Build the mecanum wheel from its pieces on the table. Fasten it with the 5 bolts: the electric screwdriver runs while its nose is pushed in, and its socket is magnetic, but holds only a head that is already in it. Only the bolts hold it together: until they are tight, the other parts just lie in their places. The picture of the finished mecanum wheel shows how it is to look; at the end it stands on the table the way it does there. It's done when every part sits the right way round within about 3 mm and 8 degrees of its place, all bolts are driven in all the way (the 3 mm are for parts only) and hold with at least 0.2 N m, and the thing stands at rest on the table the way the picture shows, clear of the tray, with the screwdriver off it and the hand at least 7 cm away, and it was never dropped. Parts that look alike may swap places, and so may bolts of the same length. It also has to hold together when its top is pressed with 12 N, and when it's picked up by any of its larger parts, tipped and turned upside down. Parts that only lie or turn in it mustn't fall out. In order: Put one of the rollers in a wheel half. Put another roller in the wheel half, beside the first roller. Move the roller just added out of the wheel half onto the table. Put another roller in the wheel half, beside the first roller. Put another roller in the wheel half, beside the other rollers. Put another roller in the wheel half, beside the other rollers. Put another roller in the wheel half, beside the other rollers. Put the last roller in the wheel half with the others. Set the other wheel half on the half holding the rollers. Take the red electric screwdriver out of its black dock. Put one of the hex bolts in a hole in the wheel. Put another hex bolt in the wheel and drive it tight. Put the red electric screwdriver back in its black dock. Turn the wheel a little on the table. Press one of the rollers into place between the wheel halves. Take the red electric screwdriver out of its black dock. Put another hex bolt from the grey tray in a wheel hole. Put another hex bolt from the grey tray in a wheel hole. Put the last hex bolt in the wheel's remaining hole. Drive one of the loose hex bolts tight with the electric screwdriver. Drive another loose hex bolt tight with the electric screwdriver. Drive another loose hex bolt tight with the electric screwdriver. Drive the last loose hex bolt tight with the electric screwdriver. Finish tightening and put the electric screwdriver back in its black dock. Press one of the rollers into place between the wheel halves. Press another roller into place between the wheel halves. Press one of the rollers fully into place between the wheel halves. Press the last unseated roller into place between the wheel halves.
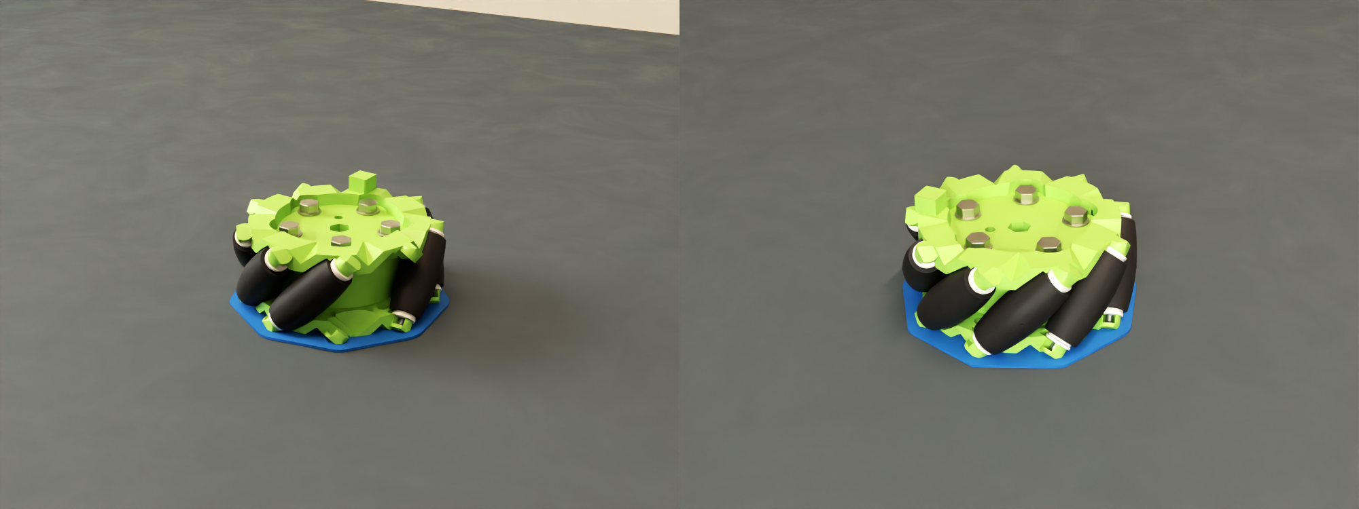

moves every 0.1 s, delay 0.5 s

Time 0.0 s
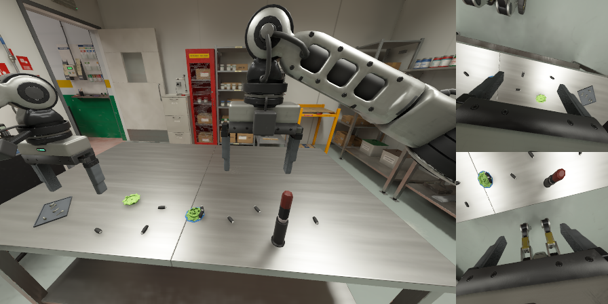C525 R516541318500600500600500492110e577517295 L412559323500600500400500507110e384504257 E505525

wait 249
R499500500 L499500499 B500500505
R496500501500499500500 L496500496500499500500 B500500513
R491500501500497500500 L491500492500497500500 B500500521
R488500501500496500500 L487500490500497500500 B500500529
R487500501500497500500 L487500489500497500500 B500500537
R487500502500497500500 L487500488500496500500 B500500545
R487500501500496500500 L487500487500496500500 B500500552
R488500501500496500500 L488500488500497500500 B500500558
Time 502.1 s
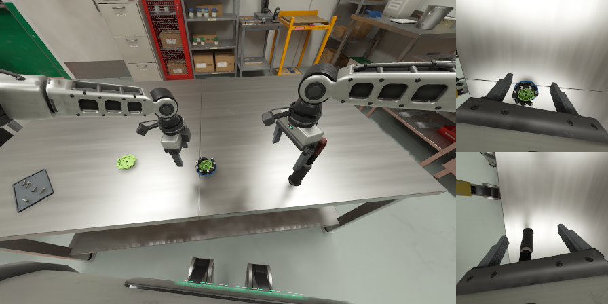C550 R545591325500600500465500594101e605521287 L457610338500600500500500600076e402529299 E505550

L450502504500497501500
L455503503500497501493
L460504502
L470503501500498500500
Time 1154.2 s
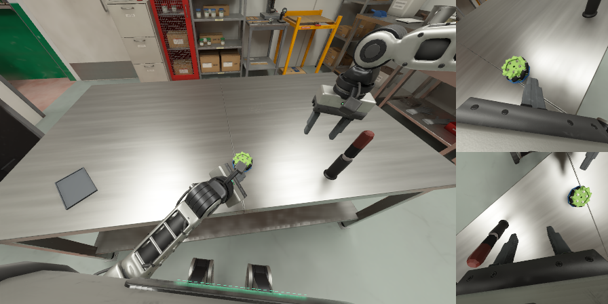C550 R565579333495600501404495526059e611508277 L514614321547560564552540425000e437602239 E505550

R462526508501500503500
R461525507501499503506
R462525506501499503500
R464527505501500502504e471517514
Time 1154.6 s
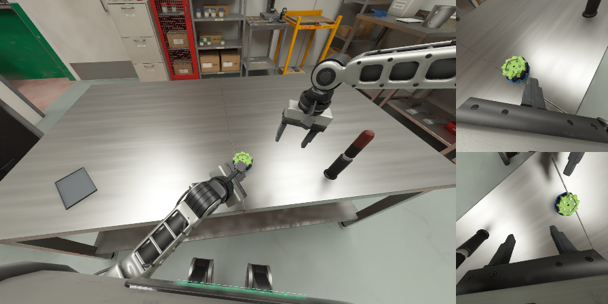C550 R549590337491600502404491526071e602512287 L514614321547560564552540424000e437602239 E505550

R468526504501500502500
R474525503501500502500
R483521502
R491518502501500501500
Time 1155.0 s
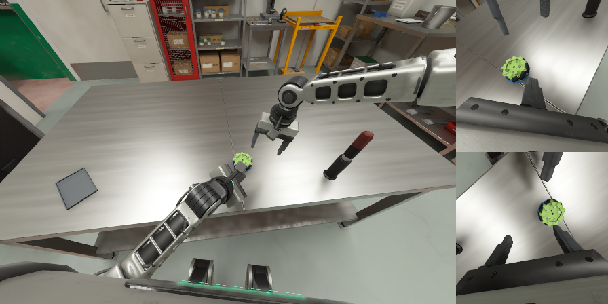C550 R532603340487599503404487525083e590519296 L514614321547560564552540425000e437602239 E505550

R497513502
R499508500
R500504500
hold
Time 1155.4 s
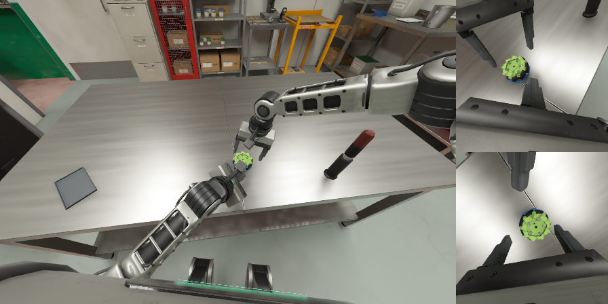C550 R518613341484599503404484525087e579526301 L514613321547560564552540424000e437602239 E505550

hold
hold
hold
hold
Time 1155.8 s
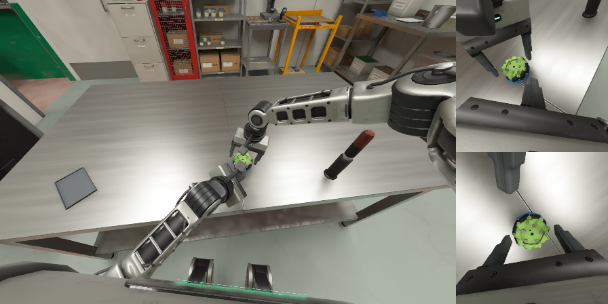C550 R516619342483599504405483524087e576531302 L514613321547560564552540424000e437602239 E505550

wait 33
R500501500
R500502500
R500503500
R501503500
R501503500 L501502502
R501502500 L503504504
L505506507
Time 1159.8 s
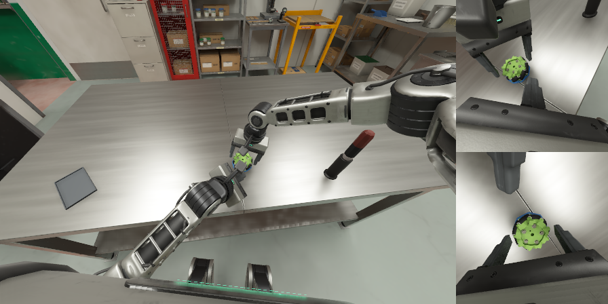C550 R516619342483599504405483525087e576531302 L514613321547560564552540424000e437602239 E505550

L507508509
L509510511
L509511512500499500500
L508511512
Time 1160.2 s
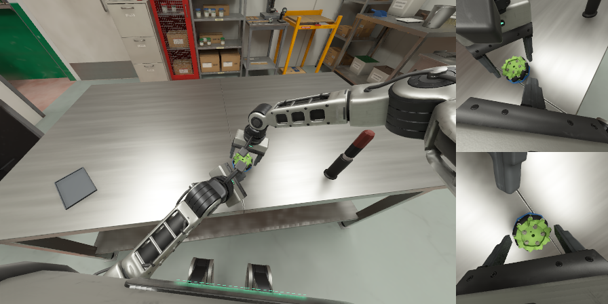C550 R516621342483599504405483525087e576532302 L514614321547560564552540425000e438602239 E505550

L507509510
L505507507
L504504504
hold
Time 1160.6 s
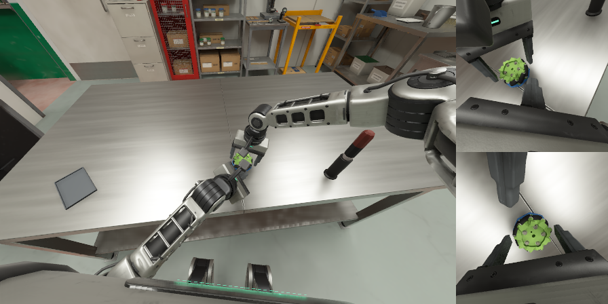C550 R516621342483599504405483524087e576532302 L518618325547560565552540425000e441603242 E505550

hold
hold
hold
hold
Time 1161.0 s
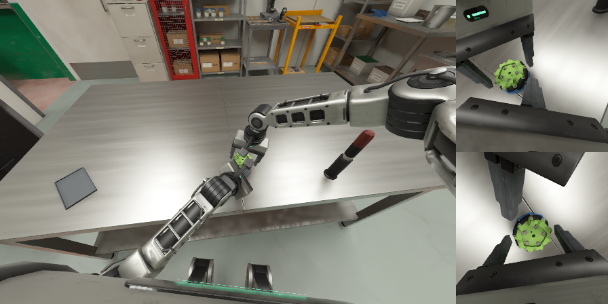C550 R516621342483599504405483525087e576532302 L520621329547560565552540425000e444603244 E505550

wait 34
L501502501e498498504
L501503503
L501503504e502499501
L501503504e506500498
L501503503
L500503503
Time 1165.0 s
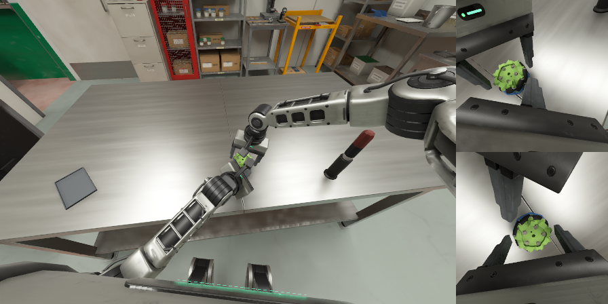C550 R516621342483599504405483524087e576532302 L521622329547560565553540425000e444603244 E505550

L501502504
L501502504
hold
L500501502
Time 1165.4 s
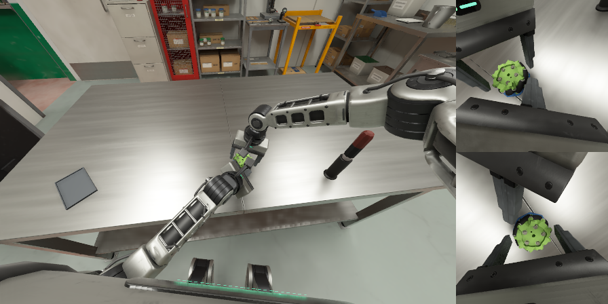C550 R516621342483599504405483524087e576532302 L521624331547560565552540425000e445603245 E505550

L501501502
hold
L501502501
hold
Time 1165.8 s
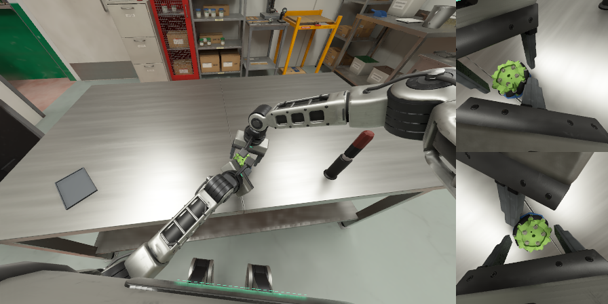C550 R516621342483599504405483524087e576532302 L521625332547560565552540425000e445603246 E505550

hold
hold
hold
hold
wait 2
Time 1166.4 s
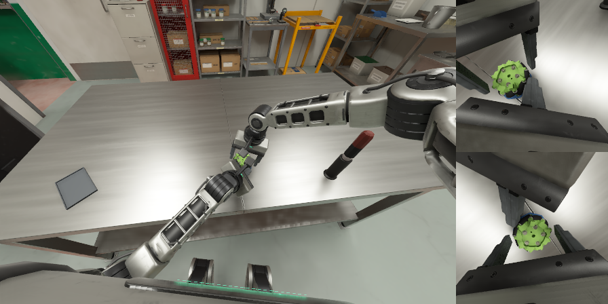C550 R516621342483599504405483524087e576532302 L521625333547560565553540425000e446603246 E505550

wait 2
R499501501
R498501501
R498500500
R498500500500501500500
R498501501500502500500
R497501501500503500500
R497501500500504500500
R498500500500504500500
R497499499500503501500
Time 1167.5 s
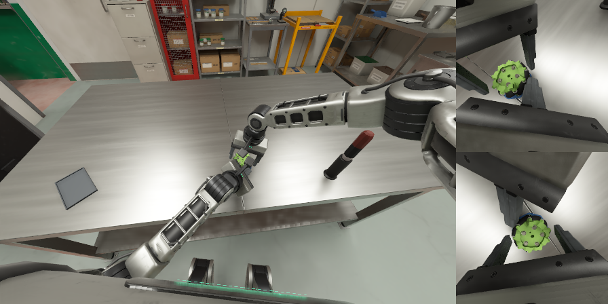C550 R515621342483599504405483525087e576532302 L521625333547560565553540425000e446603246 E505550

R496499499500503501500
R495499500500504501500e496496501
R494499500500504501500
R494498500500504501500
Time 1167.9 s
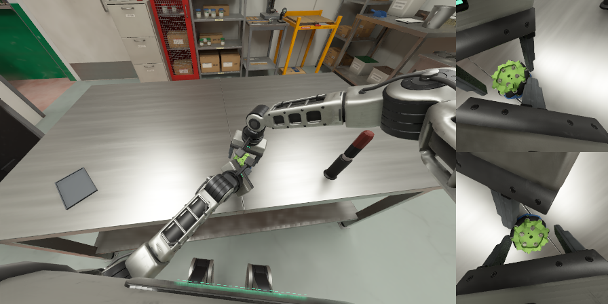C550 R515622342484599505406483528088e575532303 L521625333547560565553540425000e446603246 E505550

R494498499499504501500
R493498500499503501500
R492497500500503502500
R492497500500503502500
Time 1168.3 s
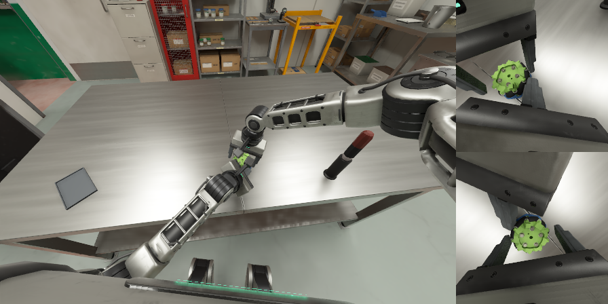C550 R514622342485599506407483533089e574532303 L521625333547560565553540425000e446603246 E505550

R492497499500503502500
hold
R494497500
hold
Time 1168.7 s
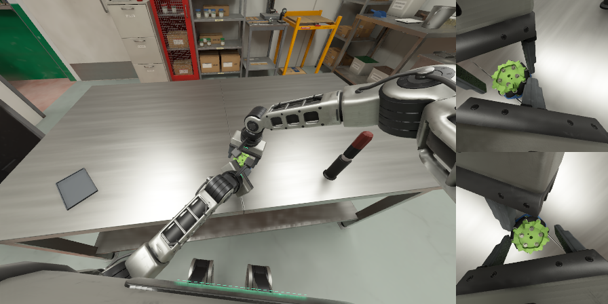C550 R514622342486599506409485538089e573532303 L521626333547560565553540425000e446603246 E505550

hold
hold
hold
hold
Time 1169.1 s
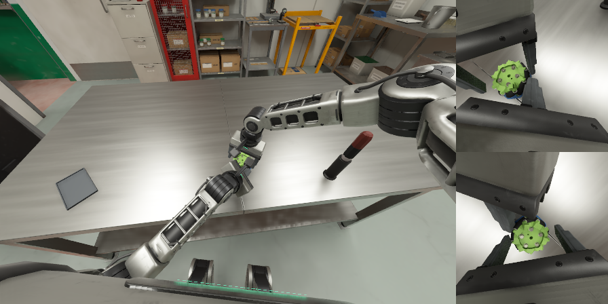C550 R514622342486599507410485541089e573531303 L521626333547560565553540425000e446603246 E505550

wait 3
L502501501
L503501502
L504500502
L505500502
L505499503500501499500
hold
L505499504
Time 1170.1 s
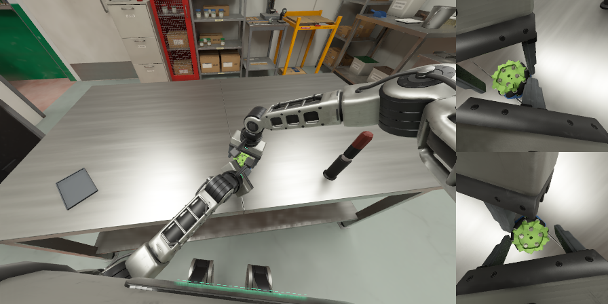C550 R514622342486599507410484541089e573532303 L521626333546560565553540425000e446603246 E505550

L506499504
L506500504
L506500505
L506501506
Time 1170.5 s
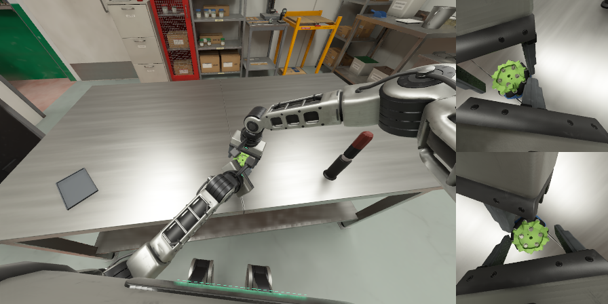C550 R514622342486599507410485541089e573532303 L521625333546561565553540425000e447603246 E505550

L507502506
L507503505
L505502504
L504502503
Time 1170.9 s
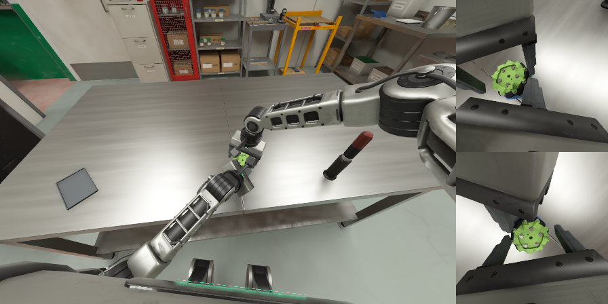C550 R514622342486599507410484541089e573532303 L522625333546561565553540425000e447603247 E505550

L503503502
hold
hold
L503503502
hold
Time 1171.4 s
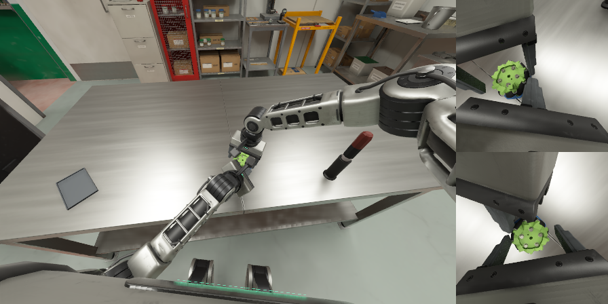C550 R514622342486599507410484541089e573532303 L521625333546561565553540425000e447603246 E505550

hold
hold
hold
hold
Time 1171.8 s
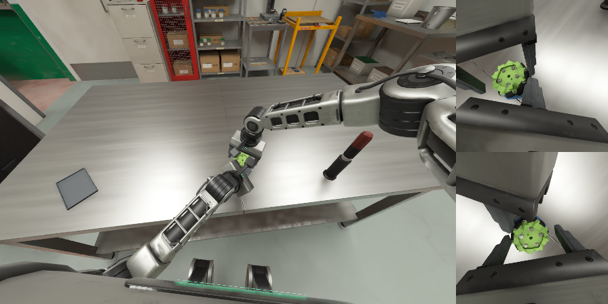C550 R514622342486599507410484541089e573532303 L521625333546560565553540425000e447603246 E505550

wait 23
R495498500
hold
L502502502
L502501502
L503501502
L504500502
L504500503
L504500504
hold
L505500504
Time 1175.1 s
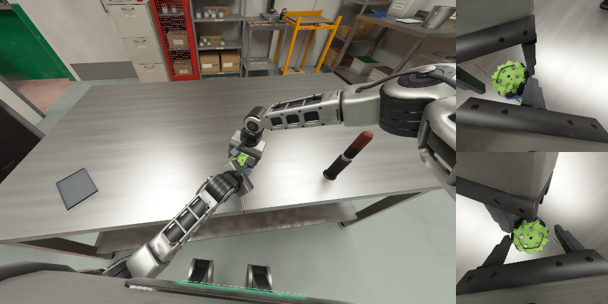C550 R514622342486599507410484541089e573531303 L521625333546560565553540425000e446603246 E505550

L506501504
L506501505
L506502505
L506503504
L505503503
L503502502
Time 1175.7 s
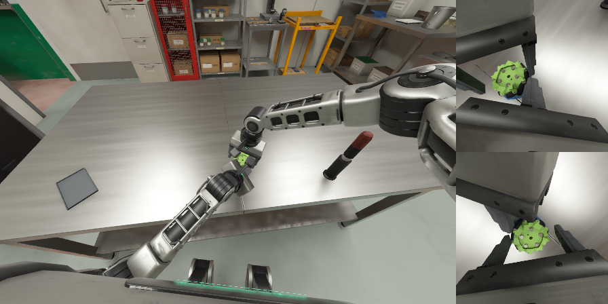C550 R514622342486599507410484541089e573531303 L522625333546561565553540425000e447603246 E505550

L502503501
Le497503503
L502503501
hold
hold
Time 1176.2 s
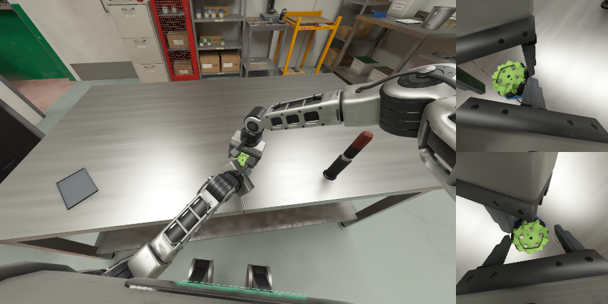C550 R514622342486599507410484541089e573531303 L522625333546561565553540425000e447603246 E505550

hold
hold
hold
hold
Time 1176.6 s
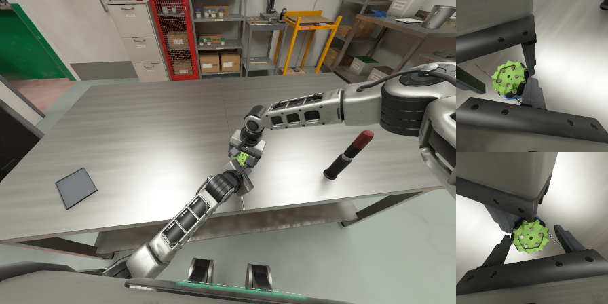C550 R514621342486599507410484541089e573531303 L521625333547560565553540425000e446603246 E505550

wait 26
R497499501
R498499501500499502500
hold
R499499502
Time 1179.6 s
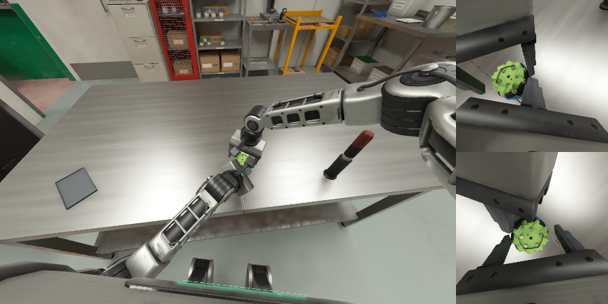C550 R514621342486599507410484541089e573531303 L522625333547560565553540425000e446603246 E505550

R500499502
R501499501
R502499501 L501503502
L500503503
R503500500 L500503504
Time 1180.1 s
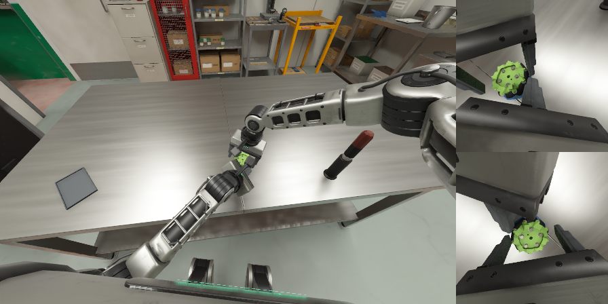C550 R514621342485599507410484540088e574531303 L522625333547560565553540425000e446603246 E505550

R502501499 Le504500499
L501504503
R501501500 L502505503e500500503
L501505504
